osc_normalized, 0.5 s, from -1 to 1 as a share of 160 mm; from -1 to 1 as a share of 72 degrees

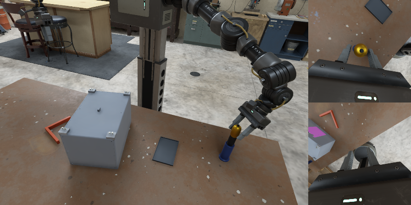R 469 -333 358, 11 21 -97, -19 -96 -23, 39. L 422 717 169, 31 -35 -88, -75 -67 0, 50. Base. Camera 1058 660 678, -72 -38 -58, -50 87 5

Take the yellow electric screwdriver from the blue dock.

[0.000, 0.000, 0.000, 0.000, 0.000, 0.000, 0.28, 0.005, -0.006, 0.000, 0.000, 0.000, 0.000, 0.81, 0.000, 0.000, 0.000]
